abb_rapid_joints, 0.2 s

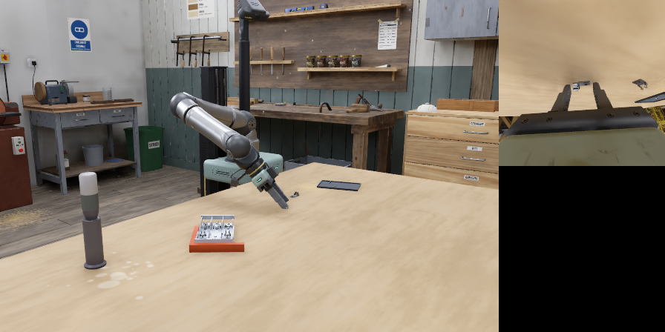R joints 93 72 70 90 -36 43 -58, 514 -394 19, 57 30 -77, -47 88 0, 42. Torso joints 400. Base. Camera 1247 -1519 430, -60 77 -22, 79 61 0
MoveAbsJ [93.5,72.1,70.2,89.9,-36.0,43.2,-57.7], vmax, fine, tool0;
g_MoveTo 42.4;
Set_torso [399.5];
Set_base [0.0,0.0,0.0];

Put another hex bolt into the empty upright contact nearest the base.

MoveAbsJ [93.8,70.2,71.3,90.1,-34.9,44.6,-57.2], vmax, fine, tool0;
